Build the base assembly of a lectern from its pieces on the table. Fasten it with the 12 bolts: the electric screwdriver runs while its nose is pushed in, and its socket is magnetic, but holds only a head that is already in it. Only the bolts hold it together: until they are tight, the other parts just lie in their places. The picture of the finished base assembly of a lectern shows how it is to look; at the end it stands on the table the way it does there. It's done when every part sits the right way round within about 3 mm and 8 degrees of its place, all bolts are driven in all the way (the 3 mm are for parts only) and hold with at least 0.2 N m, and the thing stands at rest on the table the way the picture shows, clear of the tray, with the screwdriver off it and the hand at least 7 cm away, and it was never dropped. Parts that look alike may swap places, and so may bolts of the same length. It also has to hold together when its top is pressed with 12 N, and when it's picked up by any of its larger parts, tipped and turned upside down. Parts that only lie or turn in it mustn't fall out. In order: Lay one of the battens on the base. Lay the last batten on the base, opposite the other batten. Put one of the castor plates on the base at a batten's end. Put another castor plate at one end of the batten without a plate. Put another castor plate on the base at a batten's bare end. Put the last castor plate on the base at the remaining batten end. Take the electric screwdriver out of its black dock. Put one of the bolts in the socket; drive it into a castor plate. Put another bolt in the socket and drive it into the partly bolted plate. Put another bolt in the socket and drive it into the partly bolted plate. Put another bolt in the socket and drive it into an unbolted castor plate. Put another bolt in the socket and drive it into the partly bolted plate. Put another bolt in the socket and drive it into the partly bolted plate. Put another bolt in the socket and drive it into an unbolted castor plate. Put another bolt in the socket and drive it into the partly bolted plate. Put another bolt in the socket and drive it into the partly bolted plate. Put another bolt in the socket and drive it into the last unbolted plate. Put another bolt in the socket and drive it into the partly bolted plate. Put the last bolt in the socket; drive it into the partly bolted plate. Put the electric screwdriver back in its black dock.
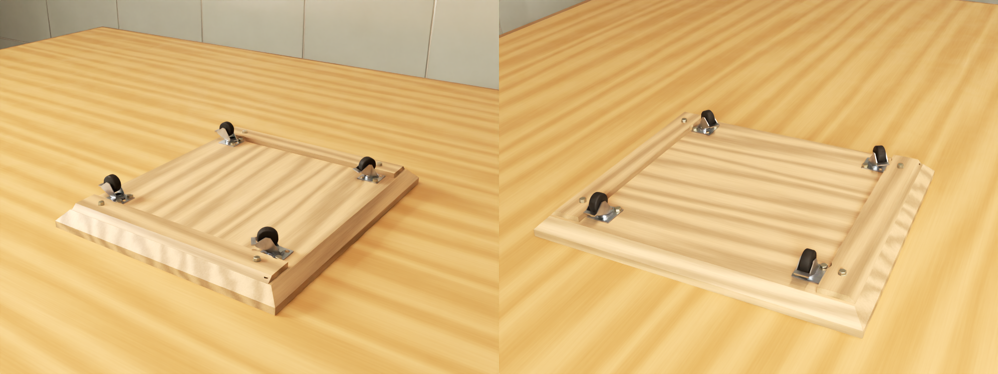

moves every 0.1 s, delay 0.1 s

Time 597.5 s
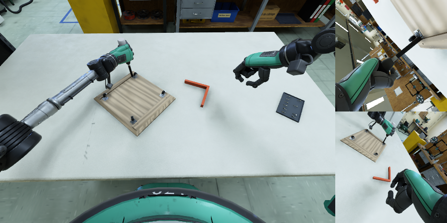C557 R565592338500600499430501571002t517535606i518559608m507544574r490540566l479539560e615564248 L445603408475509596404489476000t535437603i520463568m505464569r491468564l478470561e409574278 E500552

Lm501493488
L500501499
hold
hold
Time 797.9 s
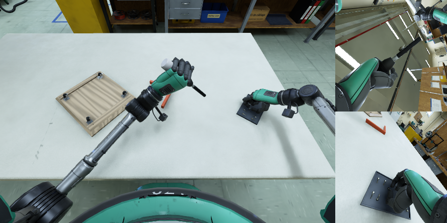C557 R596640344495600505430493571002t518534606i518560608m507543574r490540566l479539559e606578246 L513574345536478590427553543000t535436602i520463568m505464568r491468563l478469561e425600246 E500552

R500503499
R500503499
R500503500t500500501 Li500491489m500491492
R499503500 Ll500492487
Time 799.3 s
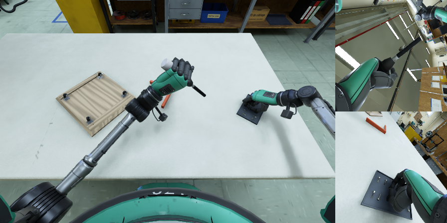C557 R596641344495600505430493571000t518540604i519554606m507543569r490540561l479539555e606578246 L513573345536478590427553543000t535436602i520463568m505464568r491468563l478469561e425600246 E500552

Rt500503499m500500497r500501497l500501498
R500500500i500497499m500500497l500501498 Lm500492492l501491488
Rt500504499i501496498m500500497r500501498
Rm500501498r500501498l500501499
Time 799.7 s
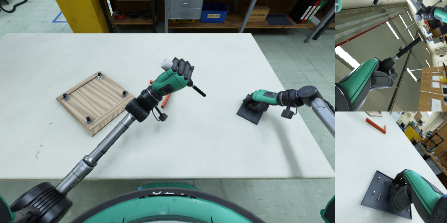C557 R596641344495600505430493571000t518541604i519554606m507543565r490540558l479540552e606578246 L513573345536478590427553543000t535436602i520463568m505464568r491468563l478469561e425600246 E500552

Rl500501499
R500502499t500501500i500498499r500502500
R499502499m500500502l500500501
Rm500500503r500500502
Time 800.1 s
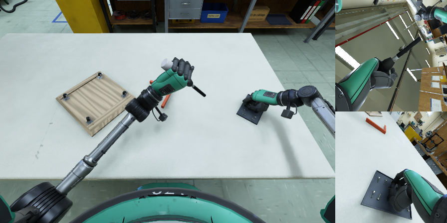C557 R596641344495600505430492571000t518541604i519554606m507544563r490542557l478541551e606578246 L513573345536478590427553543000t535436602i520463568m505464568r491468563l478469561e425600246 E500552

R500503500l501500502
hold
Rm500500501r500500501
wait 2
Lm500491493
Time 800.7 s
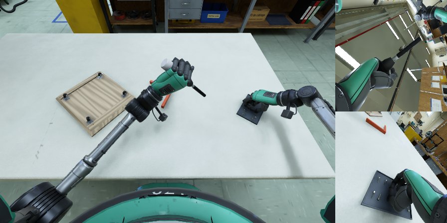C557 R596641344494600505430492571000t518541604i519554606m507544566r490542559l479541554e606578246 L513573345536478590427553543000t535436602i520463568m506464568r491468563l478469561e425600246 E500552

R500502499l500499501
R500499499 Ll500492488
R500496499
R500493500
R500492500 Lr498491492
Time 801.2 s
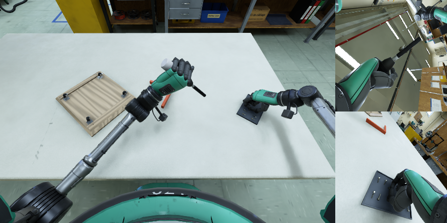C557 R595640344495600505430493571000t518541605i519554606m507544567r490542559l479540554e607578245 L513574345536478590427553542000t535436602i520463568m506464568r491468563l478469561e425600246 E500552

R500495499t501502499i501497499l500501499
R500498499t501503499m500500499r499500499
Rt501504498i501496498m500500498r499501498l500501498
Rt500505498i500496498
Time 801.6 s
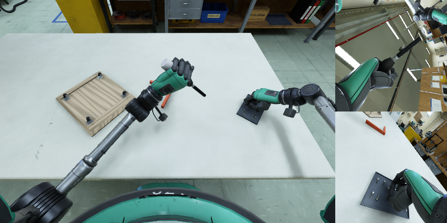C557 R596639344495600505430493571000t518541605i520554607m507544566r490542559l478541553e607577245 L513573345536478590427553543000t535436602i520463568m506464568r490468563l478469561e425600246 E500552

Rm500501498r500501498l500501498
Rm500501498 Lm500492492r499491492
Rt501505498i501495498
Rr500500499
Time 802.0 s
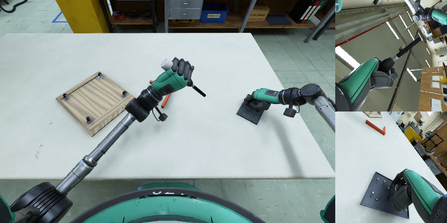C557 R596638344495600505430493571000t518541605i519554607m507545563r490543557l478542551e607577245 L513573345536478590427553543000t535436602i520463568m506464568r491468563l478469561e425600246 E500552

Ri501495497
hold
hold
hold
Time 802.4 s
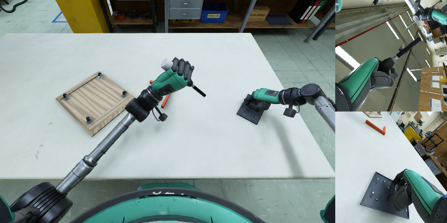C557 R596639344495600505430493571000t518541606i519553607m507545563r490543556l478542551e607577245 L513574345536478590427553543000t535436602i520463568m506464568r491468563l479469561e425600246 E500552

hold
hold
Lr499491492
hold
hold
hold
hold
hold
hold
Lm499491493r500491491
hold
Li501492488
hold
hold
Lr499491492
hold
hold
Lm500492492
hold
Lr498491492
hold
hold
hold
hold
Li501491489
hold
hold
hold
hold
hold
Lr499491491
hold
hold
hold
Lm500491493l501491488
hold
hold
hold
Li500491489
Ri501495497
hold
Ll500492488
hold
Lr500490492
hold
Rt501506497
Lm500492492
hold
Li501492489r499491492
hold
Lr498491491
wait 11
Lm499491492
hold
hold
hold
hold
hold
hold
hold
hold
hold
hold
Lm500491493
Lr499491492
hold
hold
R500497500 L499498500
R499494500 L497497500i501492488
R499489499 L497497500
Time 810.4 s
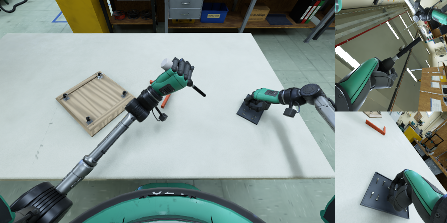C557 R596638344495600505430493571000t518541606i519553607m507545563r490543556l478542551e607577245 L512573345536478590427553543000t535436602i520463568m505464568r491468563l478469561e424600246 E500552

R498484499500501501500 Lm500492492
R492481498499504505500
R484482497497507509500 L502501500
R478484494495509513500 L503502500
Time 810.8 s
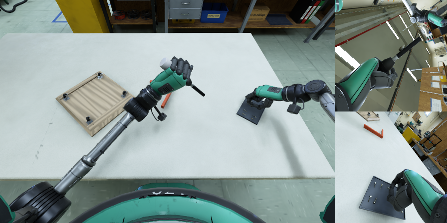C557 R593631343490599504433490574000t518541606i519553607m507545563r490543556l478542551e609576242 L512573345536478590427553543000t535436602i520463568m505464568r491468563l478469561e425600246 E500552

R474487493494510515500 L503501499r500491492
R472489493494511515500 L502501499
R472490494494511516500 L502502500
R472490493494511516500
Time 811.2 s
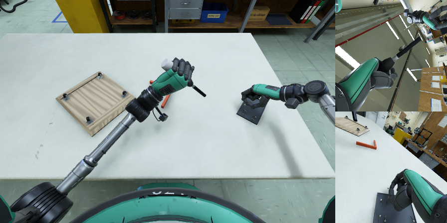C557 R581625340470595499448484584000t518541606i519553607m507545563r490543556l478542551e608578238 L513574345536478590427553542000t535436602i520463568m506464568r491468563l478469561e426600246 E500552

R472491493494511516500 L501501500
R472492493494511516500 L502501499
R473493493494512516500 L502501499r499491492
R473492492494512516500 L502501500
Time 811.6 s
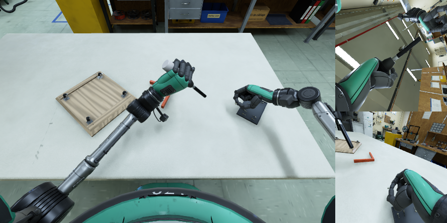C557 R568621337448585498468482593000t518541606i519553607m507545563r490543556l478542551e606581232 L514575345536478590427553543000t535436602i520463568m506464568r491468563l478469561e426600246 E500552

R471492491494511516500e489511484 L502501500
R471492491494511515500 L502501500r498491491
R471492491494511515500 L502501500
R471491492495511515500 L502501500i500491489
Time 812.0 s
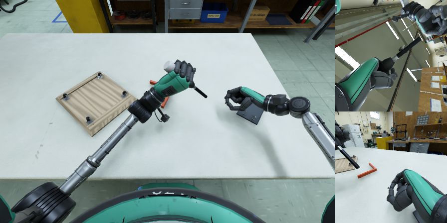C557 R555618334429571502488486598000t518541606i519553607m507545563r490543556l478542551e601585225 L515576345536478590427553543000t535436602i520463568m506464568r491468563l478469561e427600246 E500552

R471491492495510515500 L502501500
R475491494496508512500 L501501500
R481491496497505507500 L501501500
R487491498499502503500 L502501500
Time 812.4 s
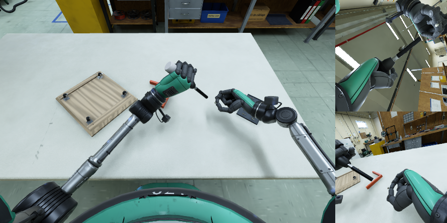C557 R543613331418556508504492600000t518541606i519553607m507545563r490543556l478542551e598588220 L515576345536478590427553543000t535436602i520463568m506464568r491468563l478469561e428600246 E500552

R491492499 L502501500
R493493500 L502501500i501491489
R494495500500500500500 L501501500m500491493
R496496500
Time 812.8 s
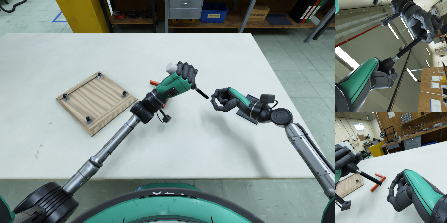C557 R539610331417555509505492600000t518541606i519553607m507545563r490543556l478542551e597588220 L516577345536478590427553543000t535436602i520463568m506464568r491468563l478469561e429600246 E500552

hold
hold
R500500500
Lr499490492
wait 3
